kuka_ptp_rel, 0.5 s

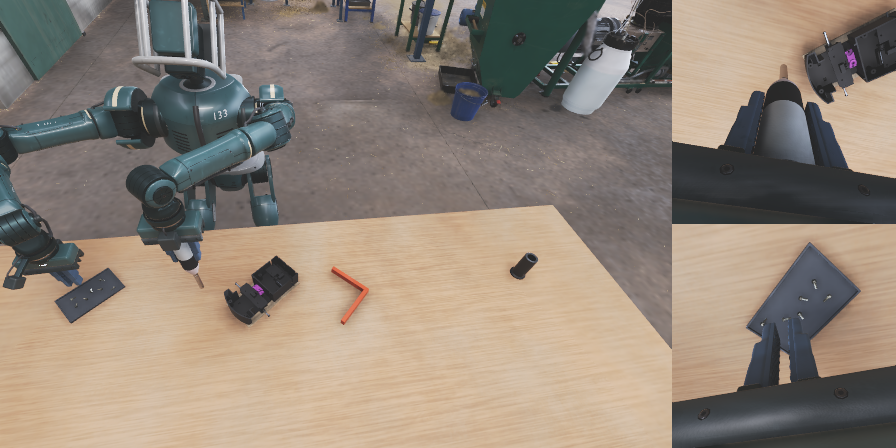R joints 105 55 -107 92 -82 85 32, 492 -319 116, 0 0 -100, 5 -100 0, 10. L joints 115 -1 -107 48 -60 95 -134, 549 0 256, -1 0 -100, 1 100 0, 37. Torso joints 287. Base. Camera 1007 230 863, -64 15 -75, 16 99 6

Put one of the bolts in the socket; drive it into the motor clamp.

R: PTP_REL {A1 -2.33, A2 1.05, A3 1.96, A4 0.35, A5 -1.66, A6 0.06, A7 -35.66}
L: PTP_REL {A1 0.00, A2 -0.11, A3 0.01, A4 -0.21, A5 0.01, A6 0.09, A7 -0.08}
L: GRIP(0.0)
